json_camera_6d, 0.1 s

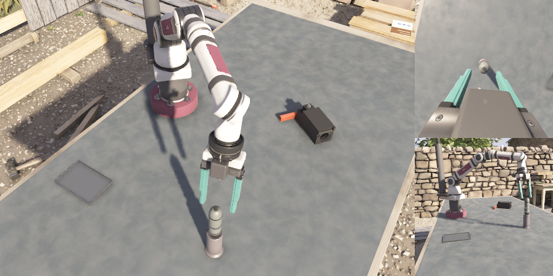R 24 142 794, -8 83 55, -94 -24 23, 58. Camera 880, 0 -68 -73
{"arm": {"position": [0.024, 0.142, 0.794], "rotation": [-0.320, 0.500, -0.804, -0.944, -0.240, 0.226], "gripper": 0.058}}

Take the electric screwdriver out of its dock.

{"arm": {"position": [0.018, 0.193, 0.828], "rotation": [-0.320, 0.501, -0.804, -0.944, -0.240, 0.227], "gripper": 0.058}}
